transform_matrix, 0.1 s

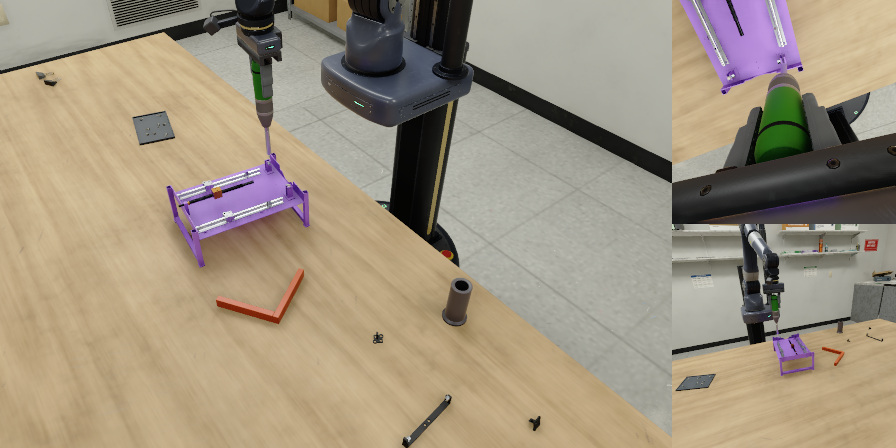R 426 70 293, -1 0 -100, -13 -99 0, 37. Base. Camera 936 974 842, -46 -58 -67, -79 61 1
matrix: 0.992 -0.129 -0.012 0.426 -0.129 -0.992 -0.003 0.070 -0.011 0.005 -1.000 0.293; gripper: 0.037
base: 0.000 0.000 0.000

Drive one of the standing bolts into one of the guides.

matrix: 0.992 -0.129 -0.011 0.427 -0.129 -0.992 -0.003 0.071 -0.010 0.004 -1.000 0.307; gripper: 0.027
